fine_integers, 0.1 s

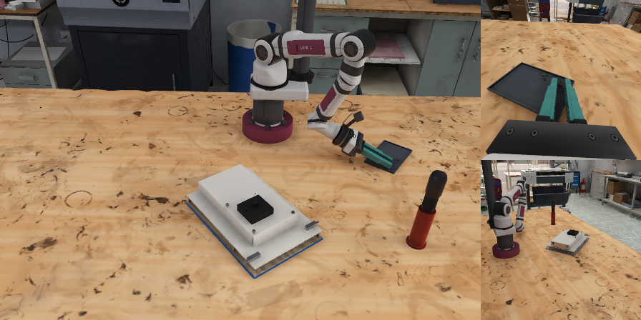R 191 359 19, 25 88 -40, 96 -27 0, 14. Camera 1276 -46 815, -80 -3 -60, -4 100 0
19122,35859,1860,-17480,-13213,-11396,1431

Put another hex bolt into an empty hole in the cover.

19112,35927,1452,-17494,-13220,-11389,1431
